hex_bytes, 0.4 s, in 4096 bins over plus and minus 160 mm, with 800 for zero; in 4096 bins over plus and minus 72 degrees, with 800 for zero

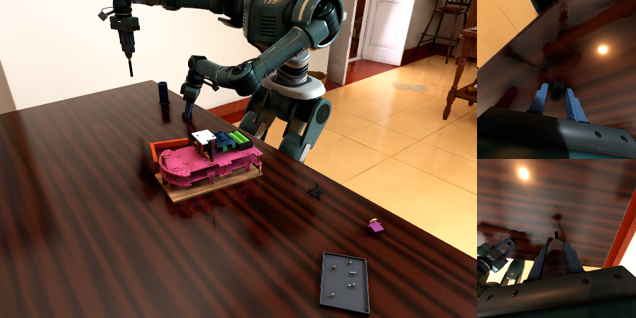R -437 381 1492, 0 100 -1, -85 0 52, 31. L -204 612 1393, -25 97 3, -11 0 -99, 33. Base. Camera 634, 0 51 86, 100 0 0

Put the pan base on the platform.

800800800800800800FF67FB7FF7FA800800800FF5800800800
